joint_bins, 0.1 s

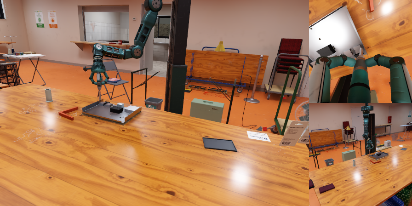R joints -16 15 85 41 -91 105, 441 182 152, -2 2 -100, 10 -99 -2, 24, tips 0 -21 135, 18 10 134, -17 10 134. Torso joints 815. Base. Camera 231 1474 494, -12 -93 -34, -99 11 5

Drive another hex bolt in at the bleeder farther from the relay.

128 129 126 128 129 127 15 128 128 128 128 128 128 128 128 128 128 128 128 128
